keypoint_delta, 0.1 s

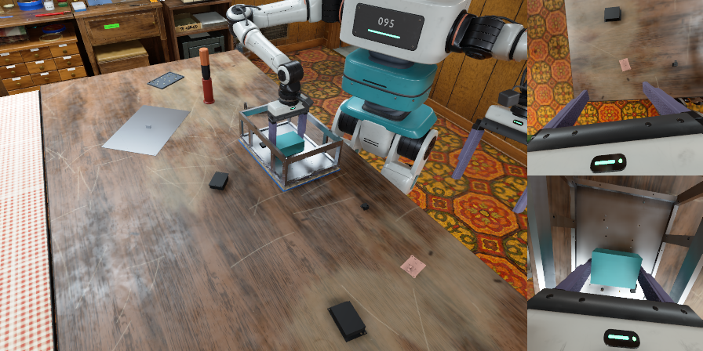R 80 721 1012, 0 100 0, -87 0 -49, 97. L 478 524 571, -20 95 -23, -51 10 86, 128. Base. Camera 1522, 0 65 76, 100 0 0

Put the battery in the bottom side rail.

R500503501491500495509500505 L500500500 B500500500
